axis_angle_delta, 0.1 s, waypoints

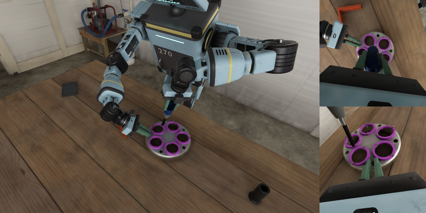R 526 128 49, -39 72 -58, 88 48 0, 10. L 452 195 200, 0 -23 -97, -71 69 -16, 33. Base. Camera 962 460 713, -63 -39 -67, -56 83 4

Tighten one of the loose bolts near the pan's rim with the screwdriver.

right position: -0.1 -0.1 -0.7; rotation: -0.61 0.03 0.80 1.0; gripper: 1.0
left position: 1.0 -6.9 0.2; rotation: 1.00 -0.02 0.01 11.2; gripper: 0.0
base: 0.0 0.0 0.0
